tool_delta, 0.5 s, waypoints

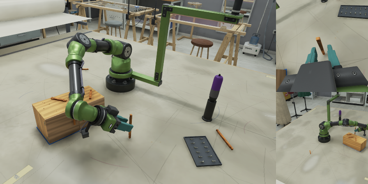R -12 512 622, 70 58 42, 52 0 -86, 32. Camera 1348, 3 51 86, 100 -6 0

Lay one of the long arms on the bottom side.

R500500500500501500492
